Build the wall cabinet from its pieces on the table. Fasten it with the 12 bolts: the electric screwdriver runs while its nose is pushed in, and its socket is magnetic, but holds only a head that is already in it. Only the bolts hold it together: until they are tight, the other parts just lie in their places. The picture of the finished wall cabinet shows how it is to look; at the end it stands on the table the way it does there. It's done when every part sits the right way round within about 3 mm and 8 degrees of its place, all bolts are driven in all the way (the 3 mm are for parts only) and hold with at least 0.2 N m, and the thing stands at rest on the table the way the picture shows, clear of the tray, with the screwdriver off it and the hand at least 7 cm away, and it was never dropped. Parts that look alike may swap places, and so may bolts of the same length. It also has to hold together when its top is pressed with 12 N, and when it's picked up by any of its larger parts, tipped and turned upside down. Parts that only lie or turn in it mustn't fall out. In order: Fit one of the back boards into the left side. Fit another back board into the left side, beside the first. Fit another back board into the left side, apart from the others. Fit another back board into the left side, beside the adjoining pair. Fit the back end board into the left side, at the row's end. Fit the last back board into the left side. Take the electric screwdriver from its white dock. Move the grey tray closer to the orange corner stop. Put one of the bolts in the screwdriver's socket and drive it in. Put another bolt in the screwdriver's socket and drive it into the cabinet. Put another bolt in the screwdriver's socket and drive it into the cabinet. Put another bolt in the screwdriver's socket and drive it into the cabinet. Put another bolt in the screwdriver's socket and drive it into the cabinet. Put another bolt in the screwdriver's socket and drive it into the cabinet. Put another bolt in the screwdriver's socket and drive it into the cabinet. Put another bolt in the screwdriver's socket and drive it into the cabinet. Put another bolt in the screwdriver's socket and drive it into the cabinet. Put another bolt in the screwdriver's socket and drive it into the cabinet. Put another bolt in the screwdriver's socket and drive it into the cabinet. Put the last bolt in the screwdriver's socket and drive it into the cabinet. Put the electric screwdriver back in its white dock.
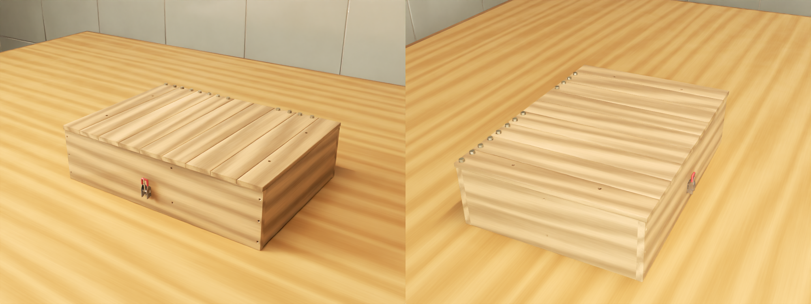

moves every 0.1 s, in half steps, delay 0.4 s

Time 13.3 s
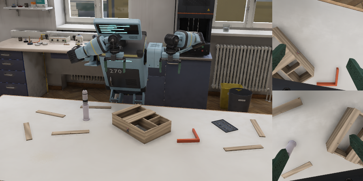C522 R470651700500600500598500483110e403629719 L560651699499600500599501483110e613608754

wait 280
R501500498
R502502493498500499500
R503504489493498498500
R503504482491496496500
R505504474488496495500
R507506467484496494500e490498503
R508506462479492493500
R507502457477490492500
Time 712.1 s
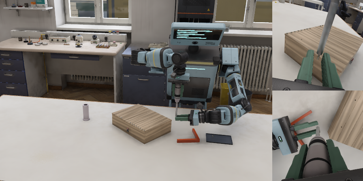C522 R561660618500600498404500526032e508619673 L561693618405516526526500596013e670694656

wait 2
R500492500 L506500500
R500484500 L512500499502500499500
R497472503 L526500495511498489500
R491466507 L540502493521496471496
R471472514 L556512499533490454500
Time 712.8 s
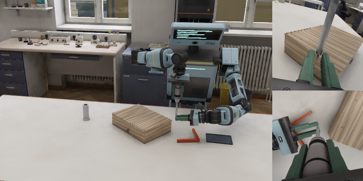C522 R561660618500600497404500527032e508619673 L561694618405516526526500596013e670694656

R448488521 L566526507543482438500
R426500527e437500534 L575534510547474429500
R415508532 L582538512546466427500
R408514536 L587540515544458426500
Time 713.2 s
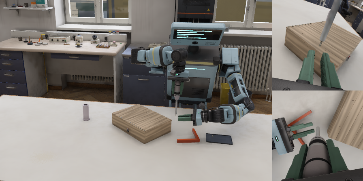C522 R560655619500600497404501527032e508617674 L566694617406523526524489596009e675691654

R404516537 L590540519539452425500
R400512536 L594536517533444424500
R397514539 L600538518527436426500
R397514541 L600538516521432426500
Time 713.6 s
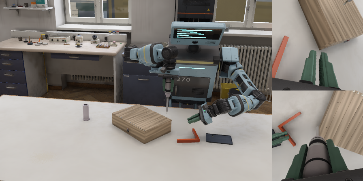C522 R546654624500600497404501527032e495617681 L582701619422559523492454588007e688676649

R400512542e445516569 L589536515511430428500
R400512542 L571536509503434435500e483468484
R399516540 L545536506499448451500
R398518537 L523532502497466468500
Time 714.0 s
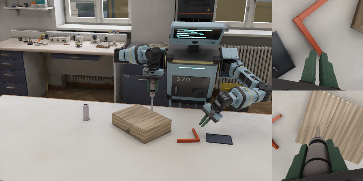C522 R524658633500600497404501526032e479622694 L603709623456588517433456559007e696664648

R400518536 L509526502498484484500
R406514534e473516561 L502516501
R414514532
R432514525
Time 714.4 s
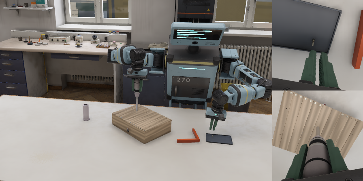C522 R502662642500600497404501526032e468627709 L619717625494599509402493517007e694658645

R461514515
R485512506
R496508501 L500500500
R500504500
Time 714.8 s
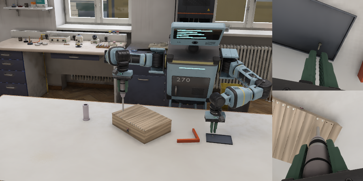C522 R482665650500600497404501526032e462631722 L620721625501600507401500510007e692659645

R500502500
hold
hold
hold
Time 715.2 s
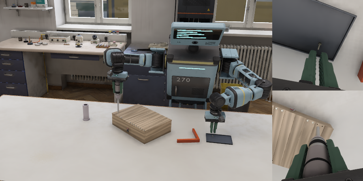C522 R476669652500600497404501526032e461633726 L620721625501600507401500510007e692659645

hold
hold
hold
hold
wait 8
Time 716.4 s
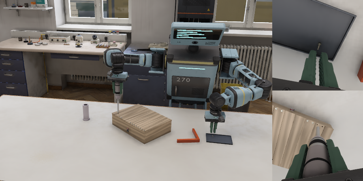C522 R476669652500600497404501526032e461634726 L620721625501600507401500510007e692659645

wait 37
L500504500500502500500
R499502498 L501518498500506500500
R501508496 L501530496500510500500
R500510494 L501524496
R500510494 L499512498
R499510496 L500506500
R500512500
R500512500
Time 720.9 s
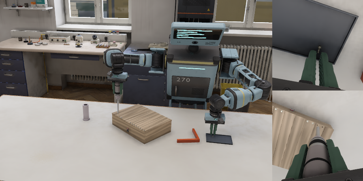C522 R476670651500600497404501527032e461634726 L620725625501600508401500515007e691660645

R500512500 L502502499500500500497
R500512500
R500516500 L500502500500500500497
R500514500
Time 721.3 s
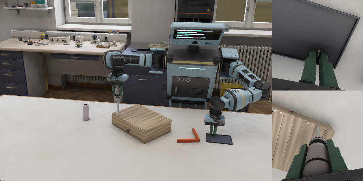C522 R476673650500600497404501526032e461635725 L620726624501600507401500515007e691661645

hold
hold
hold
hold
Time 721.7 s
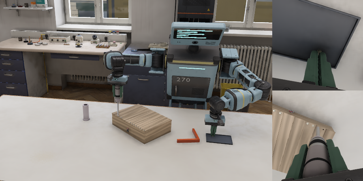C522 R476674651500600497404500527032e461635725 L620726624501600507401500515002e691661645

hold
hold
hold
hold
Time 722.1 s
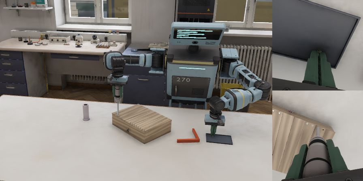C522 R476675651499600497404500527032e461635725 L620726624501600507401500515002e691661645

hold
hold
hold
hold
